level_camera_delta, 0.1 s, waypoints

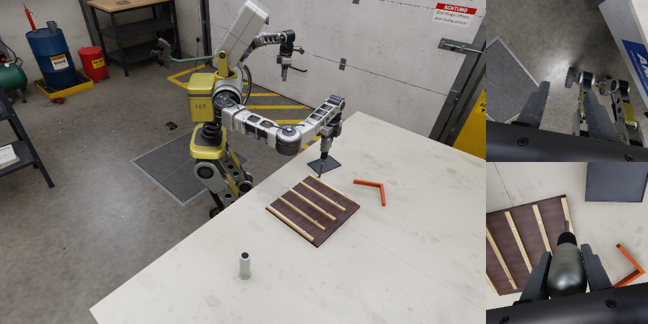R 360 792 1074, 0 100 0, 73 0 69, 35. L 221 692 1570, 0 100 1, -1 1 -100, 44. Base. Camera 1011, 0 63 77, 100 0 0

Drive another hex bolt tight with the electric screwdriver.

R498500502500500500490 L500500501500500500500 B500500500
